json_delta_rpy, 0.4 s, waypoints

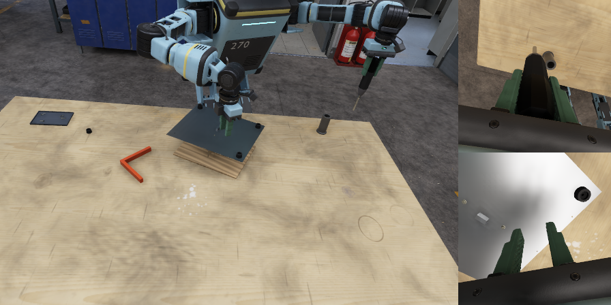R 528 -333 178, 0 0 -100, 100 0 0, 31. L 590 249 342, -1 0 -100, -42 -91 0, 33. Base. Camera 1284 -794 837, -64 41 -65, 47 88 10

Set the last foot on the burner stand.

{"right": {"position": {"x": 0.1, "y": -2.2, "z": -0.9}, "rotation": {"roll": 0.2, "pitch": 0.0, "yaw": 0.0}}, "left": {"position": {"x": 0.1, "y": -2.7, "z": 1.8}, "rotation": {"roll": -0.1, "pitch": 0.3, "yaw": -0.5}, "grip": 0.00}, "base": {"forward": 4.2, "left": -35.5, "turn_left": -9.6}}
